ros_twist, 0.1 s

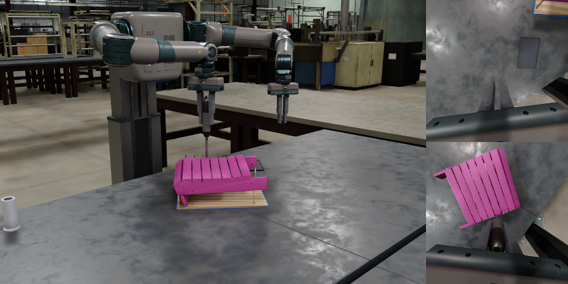R 508 -74 242, 0 0 -100, -92 -38 0, 30. L 505 379 180, 0 0 -100, -48 -88 0, 12. Base. Camera 1766 -1172 582, -72 65 -24, 67 74 -1

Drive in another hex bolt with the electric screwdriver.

right_twist: {linear: {x: 0.000, y: 0.000, z: 0.000}, angular: {x: 0.00, y: 0.00, z: 0.00}}
right_gripper: {position: 0.000}
left_twist: {linear: {x: 0.000, y: 0.000, z: 0.000}, angular: {x: 0.00, y: 0.00, z: 0.00}}
left_gripper: {position: 0.012}
cmd_vel: {linear: {x: 0.000, y: 0.000}, angular: {z: 0.00}}
